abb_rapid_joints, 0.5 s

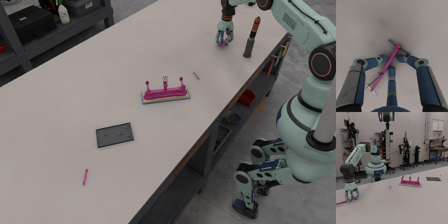R joints 33 65 49 6 58 -43, 544 -372 14, 0 0 -100, 99 13 0, 27, tips 0 -22 146, 19 11 146, -18 11 146. Torso joints 253. Base. Camera -13 905 836, 42 -55 -73, -80 -60 -1
MoveAbsJ [32.7,65.0,48.8,5.7,58.5,-42.8], vmax, fine, tool0;
g_MoveTo 27.2;
Set_thumb [0.0,-22.1,146.2];
Set_index [18.6,10.6,146.3];
Set_middle [-18.5,10.5,146.4];
Set_torso [253.1];
Set_base [0.0,0.0,0.0];

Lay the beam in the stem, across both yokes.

MoveAbsJ [32.7,65.2,48.8,5.7,58.4,-42.9], vmax, fine, tool0;
g_MoveTo 0.0;
Set_thumb [0.0,-6.4,140.2];
Set_index [0.9,0.3,138.1];
Set_middle [-0.8,0.4,137.8];
